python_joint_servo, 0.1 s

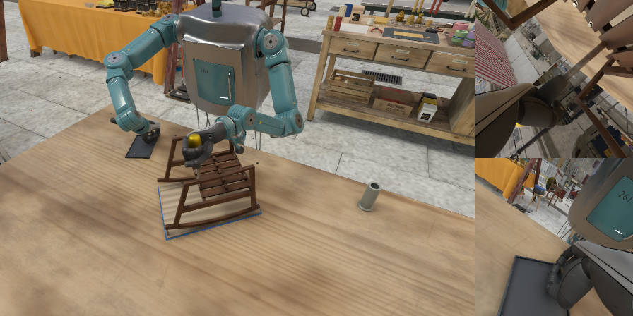R joints 86 16 -98 68 108 -103 -121, 440 -141 -3, -6 -17 -98, -100 5 5, 0, tips 18 40 105, 20 53 107, 7 45 63. L joints 42 29 -15 103 27 -34 -77, 706 274 249, 93 36 -3, -36 93 -2, 0, tips 35 -63 103, 19 -36 69, 6 -36 68. Torso joints 217. Base. Camera 1086 590 678, -68 -34 -65, -46 89 1
right.servo_j([1.499, 0.277, -1.710, 1.179, 1.891, -1.795, -2.111])
right.gripper.move(0.000)
right.move_thumb(0.018, 0.040, 0.105)
right.move_index(0.020, 0.053, 0.107)
right.move_middle(0.007, 0.045, 0.063)
left.servo_j([0.737, 0.509, -0.261, 1.798, 0.467, -0.592, -1.350])
left.gripper.move(0.000)
left.move_thumb(0.035, -0.063, 0.103)
left.move_index(0.019, -0.036, 0.069)
left.move_middle(0.006, -0.036, 0.068)
torso.move(0.217)
base.move(0.000, 0.000, 0.000)

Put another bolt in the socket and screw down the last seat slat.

right.servo_j([1.499, 0.277, -1.710, 1.179, 1.892, -1.797, -2.111])
right.move_thumb(0.018, 0.042, 0.104)
right.move_index(0.020, 0.050, 0.105)
left.servo_j([0.730, 0.507, -0.264, 1.793, 0.462, -0.580, -1.354])
left.move_thumb(0.034, -0.065, 0.102)
left.move_index(0.021, -0.046, 0.056)
left.move_middle(0.006, -0.047, 0.058)
